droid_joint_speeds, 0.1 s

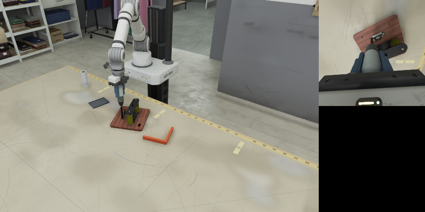R joints -28 36 86 0 58 -66, 586 284 182, 1 0 -100, -100 -8 -1, 34. Torso joints 455. Base. Camera 1359 1109 844, -67 -49 -55, -59 81 0

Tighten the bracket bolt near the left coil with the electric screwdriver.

[0.00, 0.00, 0.01, 0.00, -0.01, -0.01, 1.00, 0.000, 0.000, 0.000, 0.00]
